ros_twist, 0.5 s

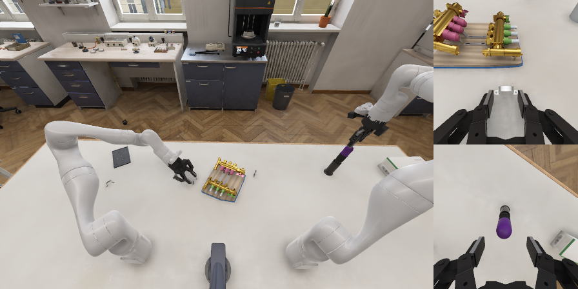R 479 -639 263, 0 0 -100, 50 -86 0, 71. L 407 159 27, -31 -67 -67, -91 41 0, 42. Camera -81 2 826, 68 2 -73, 3 -100 0

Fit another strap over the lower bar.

right_twist: {linear: {x: 0.000, y: 0.000, z: 0.000}, angular: {x: 0.00, y: 0.00, z: 0.00}}
right_gripper: {position: 0.071}
left_twist: {linear: {x: -0.004, y: -0.007, z: 0.009}, angular: {x: 0.02, y: -0.02, z: 0.00}}
left_gripper: {position: 0.036}
